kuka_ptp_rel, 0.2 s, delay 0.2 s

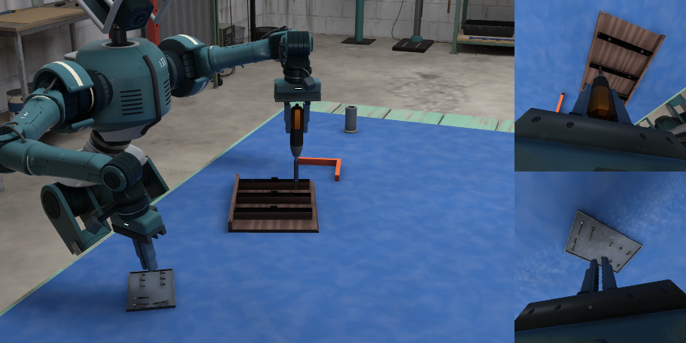R joints 82 60 -82 75 -87 84 107, 533 -400 65, 8 16 -98, -100 6 -7, 8. L joints 104 25 -87 76 -80 102 3, 525 122 213, -1 0 -100, -75 -66 1, 32. Torso joints 274. Base. Camera 1478 -1224 747, -58 73 -37, 78 62 -1

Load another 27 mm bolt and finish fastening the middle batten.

R: PTP_REL {A1 0.11, A2 -2.05, A3 -0.97, A4 -3.74, A5 -2.13, A6 1.49, A7 9.84}
R: GRIP(8.8)
L: PTP_REL {A1 0.01, A2 0.03, A3 0.01, A4 0.06, A5 0.01, A6 0.00, A7 0.03}
L: GRIP(0.1)
